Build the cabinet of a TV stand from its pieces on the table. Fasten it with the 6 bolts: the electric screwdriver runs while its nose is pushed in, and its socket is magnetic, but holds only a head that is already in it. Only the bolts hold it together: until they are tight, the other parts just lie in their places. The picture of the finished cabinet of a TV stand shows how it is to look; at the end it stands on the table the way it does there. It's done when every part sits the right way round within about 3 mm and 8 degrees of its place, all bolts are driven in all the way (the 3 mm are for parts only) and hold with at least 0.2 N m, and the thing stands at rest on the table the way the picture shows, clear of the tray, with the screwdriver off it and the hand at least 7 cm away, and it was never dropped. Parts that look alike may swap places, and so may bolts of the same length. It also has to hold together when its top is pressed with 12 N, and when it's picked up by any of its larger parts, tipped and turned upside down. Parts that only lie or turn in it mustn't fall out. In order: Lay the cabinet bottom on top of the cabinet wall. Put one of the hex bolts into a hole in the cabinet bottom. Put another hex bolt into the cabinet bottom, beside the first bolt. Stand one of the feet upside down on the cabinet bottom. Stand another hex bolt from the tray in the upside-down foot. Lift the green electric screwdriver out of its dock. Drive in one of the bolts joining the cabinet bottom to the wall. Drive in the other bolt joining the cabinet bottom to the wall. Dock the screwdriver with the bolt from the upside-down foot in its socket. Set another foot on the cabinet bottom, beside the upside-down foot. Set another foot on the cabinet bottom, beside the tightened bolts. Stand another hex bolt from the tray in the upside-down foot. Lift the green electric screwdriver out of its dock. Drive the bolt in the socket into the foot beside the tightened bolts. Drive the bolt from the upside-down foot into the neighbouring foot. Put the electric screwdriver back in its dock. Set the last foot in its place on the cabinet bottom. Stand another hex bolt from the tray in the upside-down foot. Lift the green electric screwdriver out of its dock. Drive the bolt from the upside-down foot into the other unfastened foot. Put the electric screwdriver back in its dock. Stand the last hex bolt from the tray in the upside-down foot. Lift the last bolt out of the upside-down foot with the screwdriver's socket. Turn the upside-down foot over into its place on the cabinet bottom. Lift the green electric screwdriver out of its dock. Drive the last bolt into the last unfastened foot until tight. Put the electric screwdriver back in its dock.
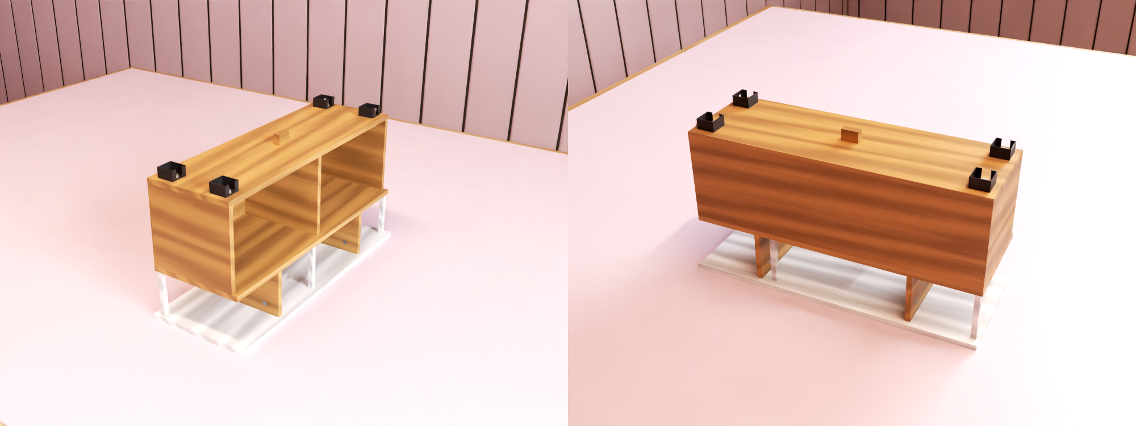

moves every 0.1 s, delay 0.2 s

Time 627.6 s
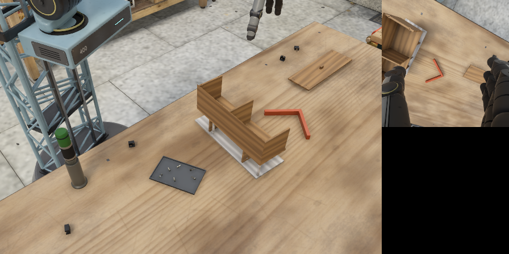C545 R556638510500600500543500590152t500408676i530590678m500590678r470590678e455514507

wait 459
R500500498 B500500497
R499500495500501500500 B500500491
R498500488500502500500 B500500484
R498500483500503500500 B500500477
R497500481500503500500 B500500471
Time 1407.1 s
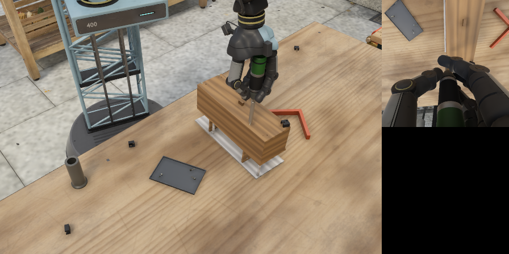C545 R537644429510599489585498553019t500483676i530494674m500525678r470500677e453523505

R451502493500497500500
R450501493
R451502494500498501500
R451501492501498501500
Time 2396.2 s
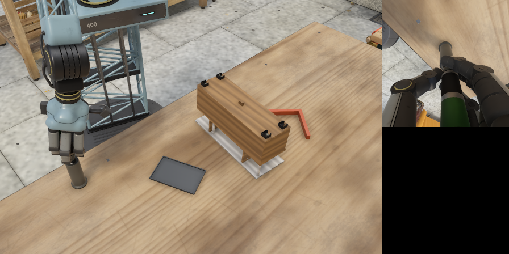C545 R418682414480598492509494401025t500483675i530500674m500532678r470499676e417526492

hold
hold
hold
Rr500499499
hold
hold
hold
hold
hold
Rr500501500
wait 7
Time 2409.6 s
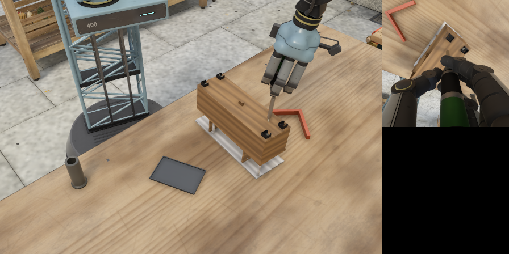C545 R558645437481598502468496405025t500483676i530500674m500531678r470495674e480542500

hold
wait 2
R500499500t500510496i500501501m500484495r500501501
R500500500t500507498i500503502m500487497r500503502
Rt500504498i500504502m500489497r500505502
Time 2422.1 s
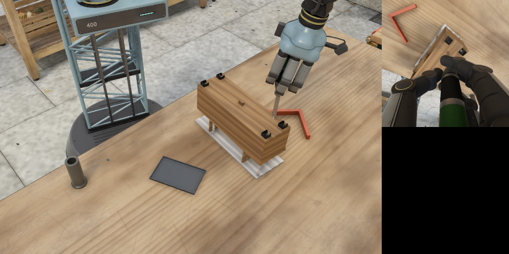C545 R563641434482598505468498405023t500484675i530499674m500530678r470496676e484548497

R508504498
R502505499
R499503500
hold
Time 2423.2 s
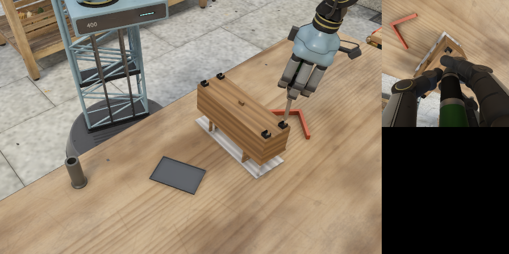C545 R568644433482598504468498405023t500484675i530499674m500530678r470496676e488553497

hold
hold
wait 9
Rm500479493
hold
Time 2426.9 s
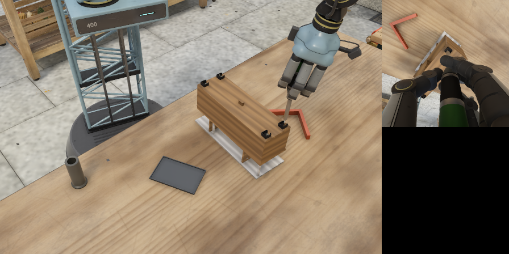C545 R568644433482598504468498405023t500484676i530499674m500530678r470496676e488553497

hold
hold
hold
hold
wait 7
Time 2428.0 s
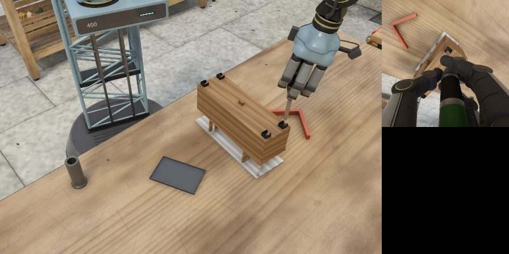C545 R568644433482598504468498405023t500484676i530499674m500530678r470496676e488553497

hold
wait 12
R500500500
R501502501
R501504501
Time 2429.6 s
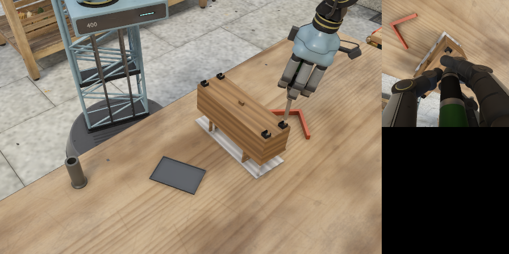C545 R568644433482598504468498405023t500484676i530499674m500530678r470496676e488553497

R500504500
R499502500
R499501500
R500501500
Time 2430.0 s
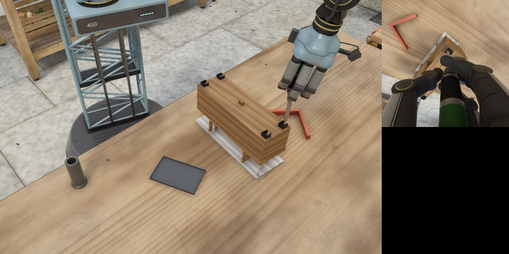C545 R568646433482598504468498405023t500484676i530499674m500530678r470496676e488553496

R500501500
R500501500
hold
R500500500
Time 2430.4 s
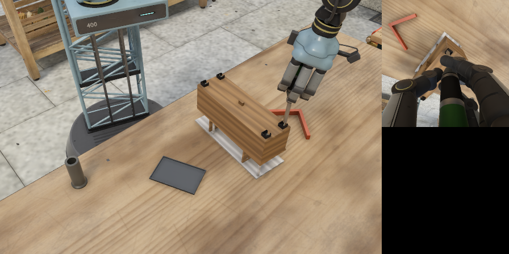C545 R568647433482598504468498405023t500484676i530499674m500530678r470496676e488554496

R500500500
R500501500
R499500500
R499501500
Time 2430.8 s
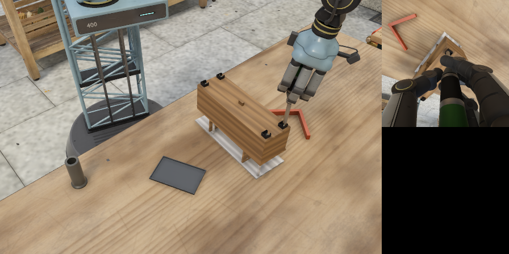C545 R568647433482598504468498405023t500484676i530499674m500530678r470496676e489554496

hold
R500500501
R500500501
R500500500
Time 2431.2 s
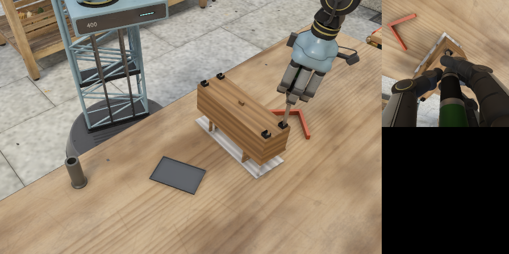C545 R568648433482598504468498405023t500484676i530499674m500530678r470496676e488554496

R500500500
R500500500
R500500501
hold
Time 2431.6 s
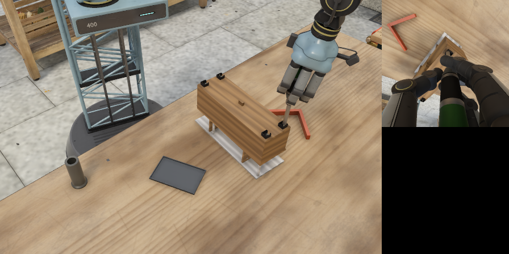C545 R568648433482598504468498405023t500484676i530499674m500530678r470496676e489554496

R499500500
R499499500i500499500
hold
R500499500
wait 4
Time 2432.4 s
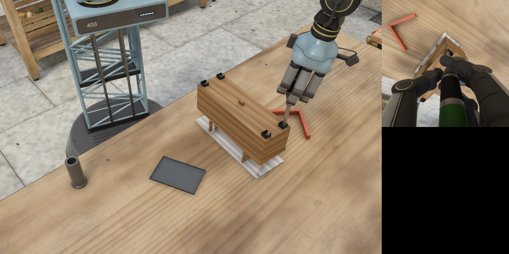C545 R568649433482598504468498405023t500484676i530498674m500530678r470497676e489554496

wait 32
Rr500501500
hold
hold
hold
hold
Rr500499500
hold
hold
hold
hold
Rr500501500
hold
hold
hold
R500500500
R500502500r500499500
R500504500
R499506500
Rm500479493
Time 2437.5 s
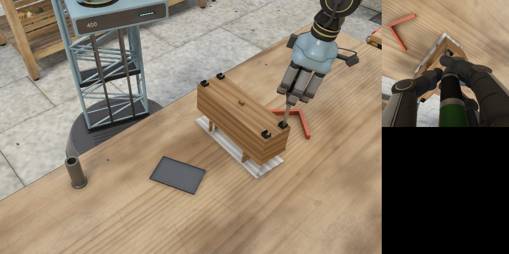C545 R568649433482598504468498405022t500484676i530498674m500530678r470497676e489554496

hold
hold
R500504500
R500505500
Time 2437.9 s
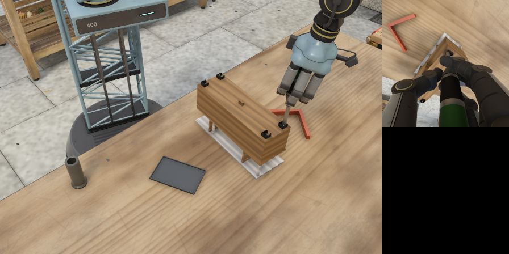C545 R568650433482598503468498405022t500484675i530498674m500530678r470496676e489554496

hold
hold
R499505500
hold
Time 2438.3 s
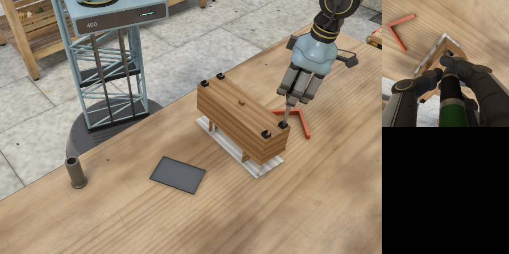C545 R568650433482598503468497405022t500484675i530498674m500530678r470496676e489554496

hold
hold
R499505500
hold
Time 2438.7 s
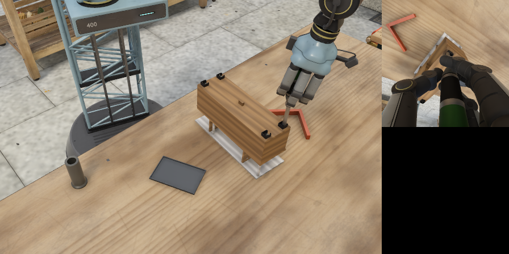C545 R568650433482598503468497405022t500484675i530498674m500530678r470496676e489554496

hold
hold
hold
hold
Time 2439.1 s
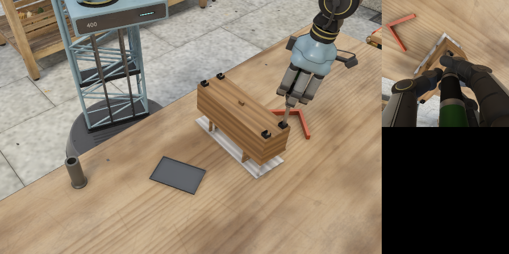C545 R568650434482598503468497405022t500484675i530498674m500530678r470496676e489554496

Re513499515
hold
hold
Rt500512496r500496498
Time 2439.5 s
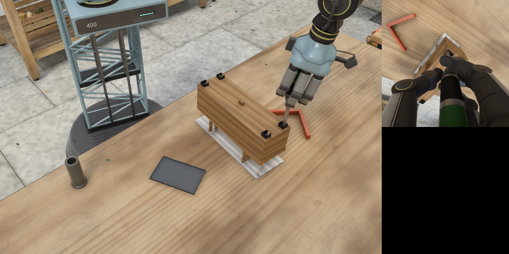C545 R568650434482598503468497405022t500485675i530498674m500530678r470496676e492554500

R499504499r500496497
hold
Rr500499499
Rt500513495r500501501
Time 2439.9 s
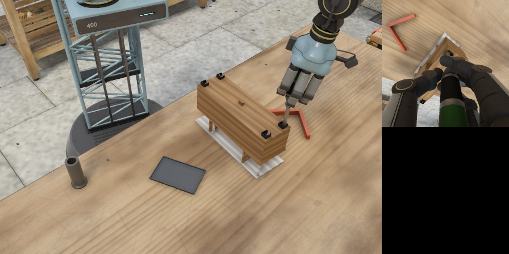C545 R568650434482598503468497405022t500484676i530498674m500530677r470493674e492554500

Rr500502501
hold
hold
hold
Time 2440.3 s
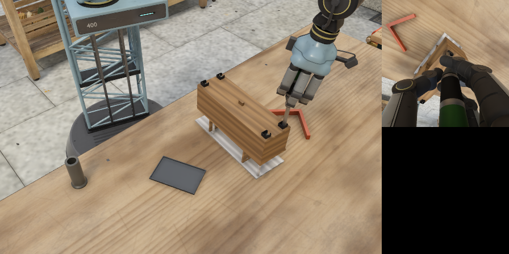C545 R568650433482598503468498405022t500484676i530498674m500530677r470494674e492554500

hold
Rr500499500
hold
hold
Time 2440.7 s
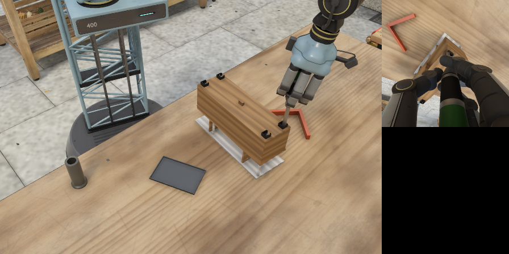C545 R568651433482598503468498405022t500484676i530498674m500530677r470495674e492554500

hold
hold
hold
Rr500501500
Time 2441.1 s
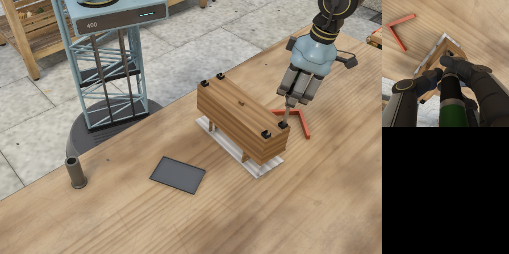C545 R568651433482598503468498405022t500484676i530498674m500530677r470494675e492554500

hold
hold
hold
hold
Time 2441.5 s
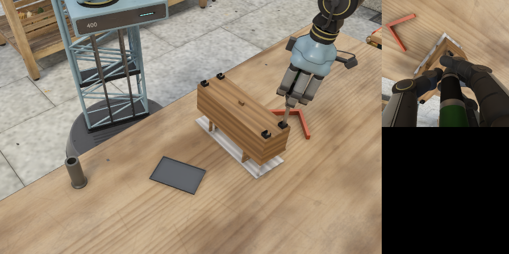C545 R568651433482598503468497405022t500484676i530498674m500530677r470495675e492554500

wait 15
Rr500500501
hold
hold
hold
Rr500500499
hold
hold
hold
Rr500500501
hold
hold
hold
hold
R500503500r500500499
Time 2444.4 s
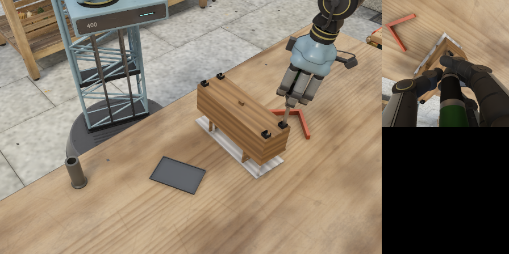C545 R568651433482598503468497405022t500484676i530498674m500530677r470495675e492554500

R500504500
R500505500
hold
R499505500r500500501
hold
R499505500m500479493
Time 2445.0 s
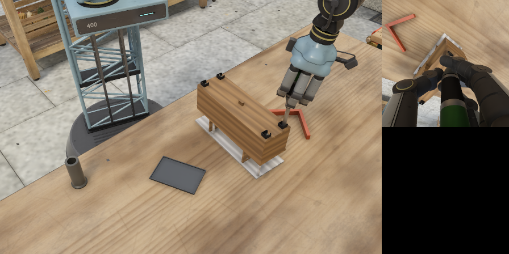C545 R568651433482598503469497405021t500485676i530498674m500530677r470495675e492554500

hold
Rr500499499
R499505500
hold
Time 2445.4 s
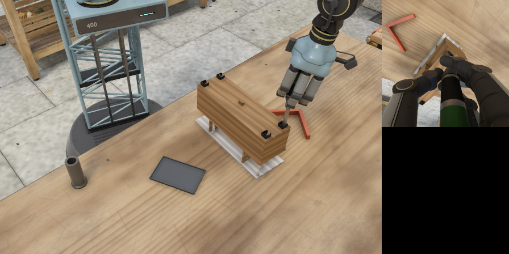C545 R568651433482598503468497405021t500485676i530498674m500530677r470495676e492554500

Rr500501500
R499505500
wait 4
Re509501508
hold
hold
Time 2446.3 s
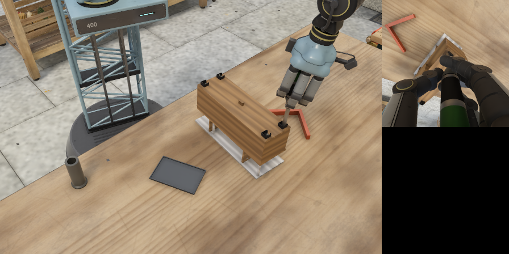C545 R568652433482598503468497405021t500485676i530498674m500530677r470496675e493554501

hold
R499505500
hold
hold
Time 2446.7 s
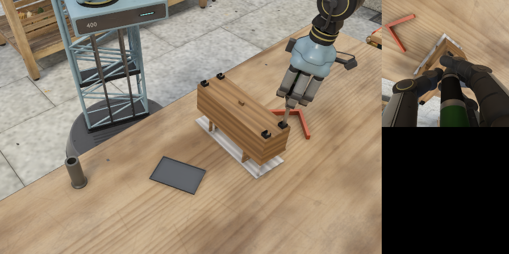C545 R568652433482598503468497405021t500485676i530498674m500530677r470496675e494554502

hold
hold
hold
hold
hold
hold
hold
hold
hold
hold
hold
hold
hold
hold
Rt500513494
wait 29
R499504500
R500501499
R500498498501500499500
R496499496504500496500
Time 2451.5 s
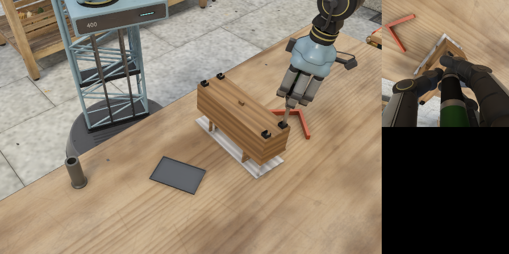C545 R569651433482598503468497405021t500485676i530498674m500530677r470496675e494554502

R491500492507500491500
R486501489509500487500
R484501488511500484500
R483503487512500483500
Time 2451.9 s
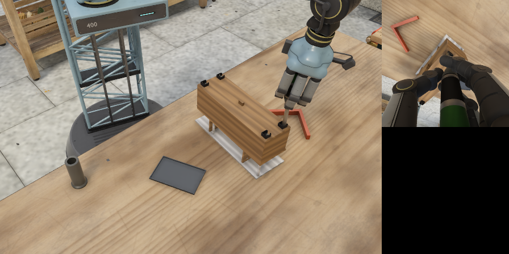C545 R566650431492599511469508405021t500485676i530498674m500529677r470496675e488551498

R482505486512500483500
R484506488511501484500
R486506490510501487500
R491504494506500492500
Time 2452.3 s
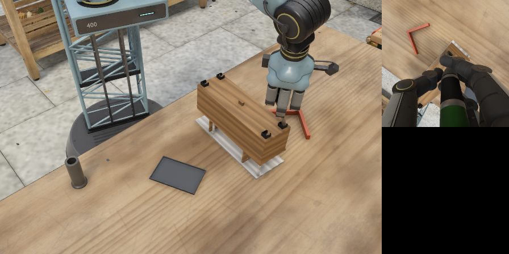C545 R560651427514596526473529408021t500485676i530498674m500529677r470496675e473549487

R495501497m500480494
R498498500t500514494
R498496499
R498495499
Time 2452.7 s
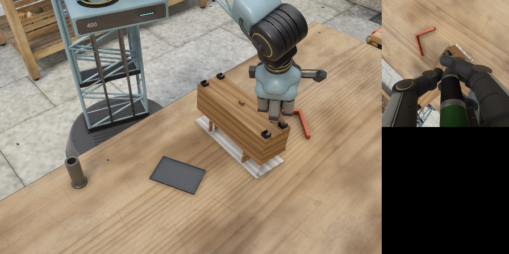C545 R558652425521593531476536410021t500485676i530498674m500529678r470496675e468550484

R498494498m500479493
R498493499
R497494498
R498495499
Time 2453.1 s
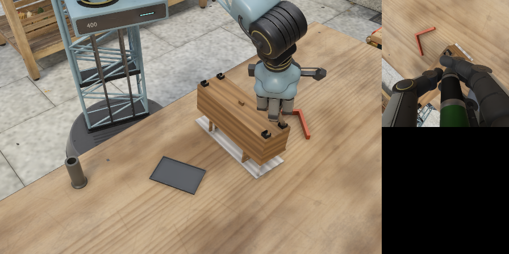C545 R557650425521593531475536410021t500485676i530498674m500530678r470496675e468549484

hold
R500499500
hold
hold
hold
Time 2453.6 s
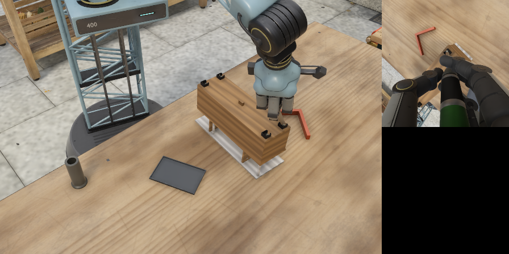C545 R556649424521593531475536410021t500485676i530498674m500530678r470496676e467549484

hold
hold
Rr500500501
hold
hold
hold
Rr500499499
hold
hold
Rr500501500
hold
hold
hold
Rr500499500
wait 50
Rr500499499
hold
hold
hold
Rr500501500
hold
hold
hold
hold
hold
hold
hold
hold
hold
hold
hold
hold
hold
hold
hold
hold
hold
hold
Rr500500501
hold
hold
hold
Rr500499499
hold
hold
hold
Rr500501500
Rr500501501
hold
hold
Rr500499499
hold
hold
R499498500
R498493499r500501501
R493488498
R482489497
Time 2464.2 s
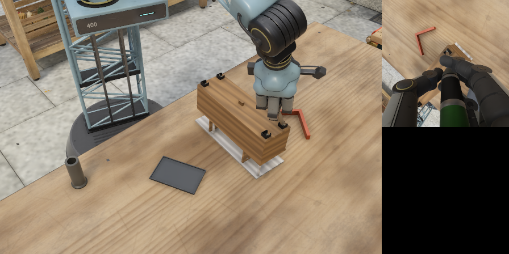C545 R556649424521593531475536410021t500485676i530498674m500530678r470496675e467549484

R469494496499499500500r500499500
R459498495498498501500
R453501496498496502500
R451502496497495503500
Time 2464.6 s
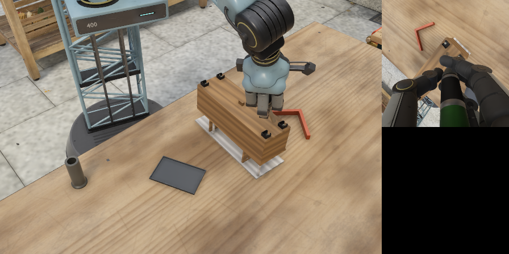C545 R545646423520593530476534409021t500485676i530498674m500530678r470496676e461543486

R451503495496493503500
R451502496495492503500
R450502496495492504500
R451502497495492504500
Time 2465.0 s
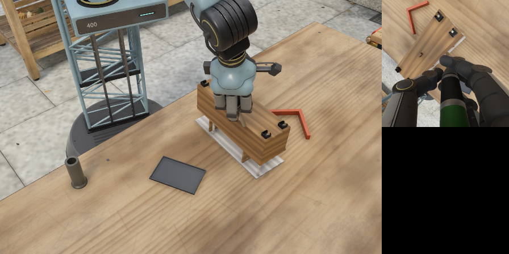C545 R525648421515595527484529406021t500485676i530498674m500530678r470496676e452536489

R452502497495491504500
R452502498495491504500
R451501497495492504500e480486510
R451501497495492504500
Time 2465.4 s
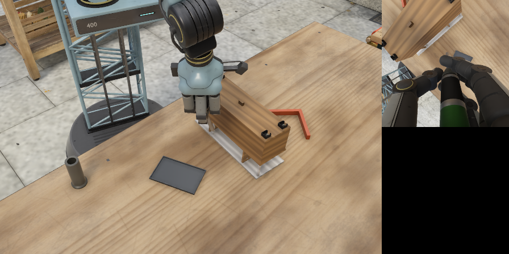C545 R505649420507597521494522403021t500485676i530498674m500530678r470496676e445529493

R451501497495491504500
R452501497494491504500
R451501497494492504500
R449501496495492504500
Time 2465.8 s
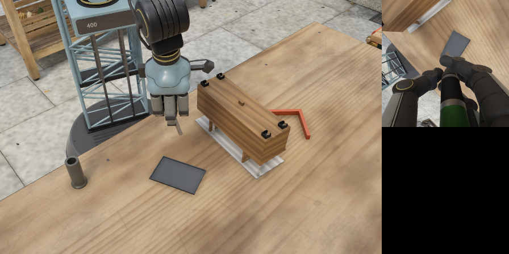C545 R485650419500599514505514401021t500485676i530498674m500529678r470496676e437524497

R449501496495492504500
R450502496495492504500
R451501496495492504500
R451502496495491504500
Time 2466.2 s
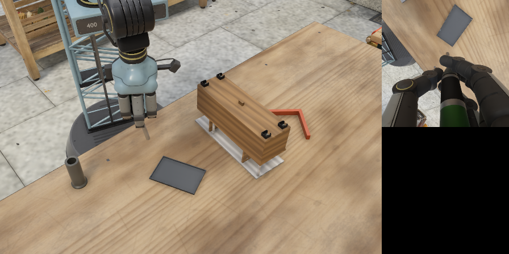C545 R464652417494600507516508402021t500485676i530498674m500529678r470496676e430519502

R452502497495491504500
R451502498495492503500
R450502497495493503500
R450503496495494503500
